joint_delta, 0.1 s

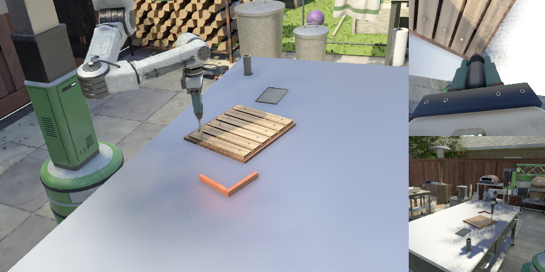R joints 72 78 -93 126 -101 94 32, 648 -47 900, 0 0 -100, 39 -92 0, 31. Torso joints 384. Base. Camera 1344 -1214 1559, -44 75 -50, 89 45 -10

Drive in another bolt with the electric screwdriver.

R500508512506512505505469 B500500500
